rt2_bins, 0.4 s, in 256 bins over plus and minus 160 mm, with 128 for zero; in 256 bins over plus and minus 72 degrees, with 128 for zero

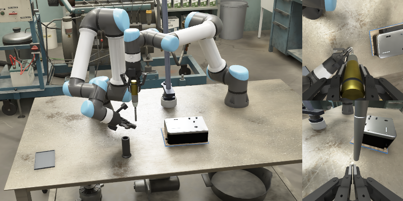R 372 -264 77, -28 77 -57, 94 34 0, 2. L 369 -240 288, 1 0 -100, 26 96 1, 37. Camera 2127 -376 1045, -90 11 -43, 14 99 -3

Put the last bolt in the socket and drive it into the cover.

0 128 128 128 128 128 128 255 125 127 122 128 128 116 175
